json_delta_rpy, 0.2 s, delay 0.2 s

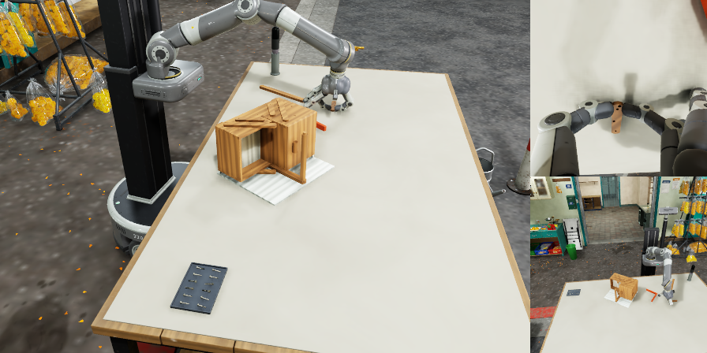R 748 130 7, -9 25 -96, -98 -17 5, 11, tips 0 -20 158, 30 118 163, 0 15 160, -30 116 164. Base. Camera 1094 -1647 855, -28 79 -55, 94 34 0

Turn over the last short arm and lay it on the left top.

{"arm": {"position": {"x": 2.4, "y": -0.2, "z": 19.9}, "rotation": {"roll": -1.9, "pitch": -0.3, "yaw": 0.7}, "grip": 0.05, "index": {"index_x": 0.0, "index_y": 1.2, "index_z": -1.5}}}
